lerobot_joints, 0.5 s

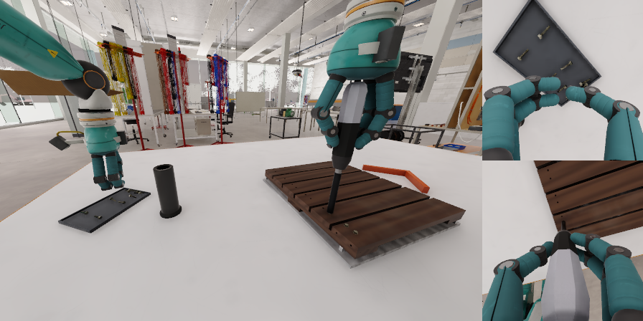R joints 108 74 -77 118 -81 86 -22, 438 -193 186, 2 -1 -100, 0 -100 1, 19, tips 0 -18 145, 12 18 146, -12 18 146. L joints 119 58 -124 80 -62 54 54, 573 275 47, 0 0 -100, 93 37 0, 6, tips 0 12 129, 12 -11 130, -12 -11 131. Torso joints 426. Base. Head -4 20. Camera 194 -7 241, 94 -7 -34, -8 -100 0
{"right_j1.pos": 107.9, "right_j2.pos": 73.7, "right_j3.pos": -77.1, "right_j4.pos": 118.1, "right_j5.pos": -80.5, "right_j6.pos": 85.5, "right_j7.pos": -21.6, "right_grip.pos": 15, "right_thumb_x.pos": 0.0, "right_thumb_y.pos": -18.0, "right_thumb_z.pos": 144.6, "right_index_x.pos": 11.5, "right_index_y.pos": 18.1, "right_index_z.pos": 145.9, "right_middle_x.pos": -11.5, "right_middle_y.pos": 17.9, "right_middle_z.pos": 145.8, "left_j1.pos": 118.6, "left_j2.pos": 57.6, "left_j3.pos": -124.4, "left_j4.pos": 79.9, "left_j5.pos": -62.2, "left_j6.pos": 53.7, "left_j7.pos": 54.3, "left_grip.pos": 5, "left_thumb_x.pos": 0.0, "left_thumb_y.pos": 12.4, "left_thumb_z.pos": 129.2, "left_index_x.pos": 11.5, "left_index_y.pos": -10.7, "left_index_z.pos": 130.3, "left_middle_x.pos": -11.5, "left_middle_y.pos": -11.3, "left_middle_z.pos": 130.6, "t1.pos": 426.3, "forward.pos": 0.0, "left.pos": 0.0, "turn_left.pos": 0.0, "pan.pos": -4.3, "tilt.pos": 20.0}

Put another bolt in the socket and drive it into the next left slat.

{"right_j1.pos": 107.1, "right_j2.pos": 73.5, "right_j3.pos": -77.5, "right_j4.pos": 118.3, "right_j5.pos": -81.3, "right_j6.pos": 84.8, "right_j7.pos": -21.4, "right_grip.pos": 3, "right_thumb_x.pos": 0.0, "right_thumb_y.pos": 4.0, "right_thumb_z.pos": 134.7, "right_index_x.pos": 11.5, "right_index_y.pos": 1.0, "right_index_z.pos": 139.9, "right_middle_x.pos": -11.5, "right_middle_y.pos": 0.8, "right_middle_z.pos": 139.7, "left_j1.pos": 118.6, "left_j2.pos": 57.6, "left_j3.pos": -124.4, "left_j4.pos": 79.7, "left_j5.pos": -62.1, "left_j6.pos": 53.8, "left_j7.pos": 54.2, "left_grip.pos": 5, "left_thumb_x.pos": 0.0, "left_thumb_y.pos": 12.3, "left_thumb_z.pos": 129.2, "left_index_x.pos": 11.5, "left_index_y.pos": -11.1, "left_index_z.pos": 130.4, "left_middle_x.pos": -11.5, "left_middle_y.pos": -11.5, "left_middle_z.pos": 130.5, "t1.pos": 425.8, "forward.pos": 0.0, "left.pos": 0.0, "turn_left.pos": 0.0, "pan.pos": -4.2, "tilt.pos": 20.0}
